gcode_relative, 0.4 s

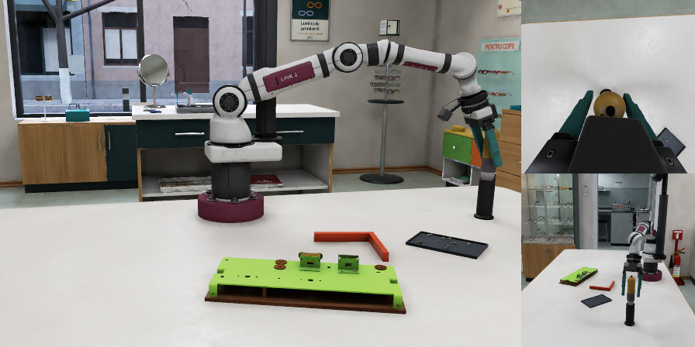R 162 632 152, 6 37 -93, 99 -17 0, 56. Camera 1318 -231 385, -95 22 -20, 23 97 1

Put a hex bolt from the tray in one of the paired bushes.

G91 G1 X0.1 Y-4.0 Z1.6
